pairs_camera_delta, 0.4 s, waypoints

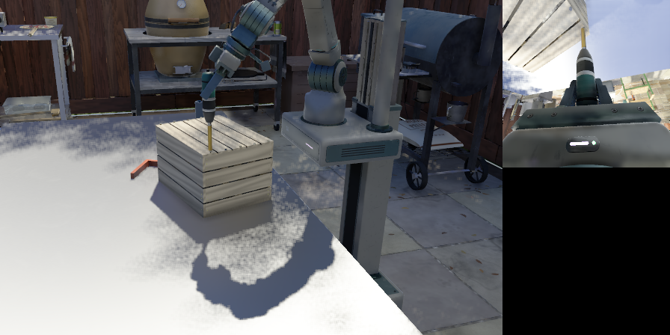R -117 -195 1292, -59 77 26, 7 37 -93, 34. Base. Camera 662, 2 -93 -37

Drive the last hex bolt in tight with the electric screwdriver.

position x=-1 y=+6 z=+2 rotation rx=-0.1 ry=+0.1 rz=-0.2 grip=-34 | base forward=+0 left=+0 turn_left=+0.0
